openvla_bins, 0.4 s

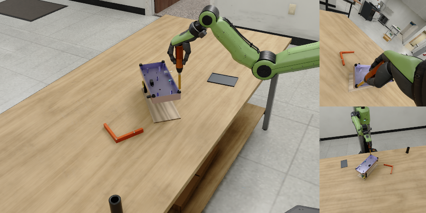R 81 -186 1356, 1 81 59, -94 -19 27, 21, tips 16 29 124, 23 64 125, 6 66 125, -10 43 56. Base. Camera 937, -4 -81 -58

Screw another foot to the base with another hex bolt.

128 130 130 128 128 128 16 127 128 128 128 128 128 128 128 128 128 128 128 128 128 128
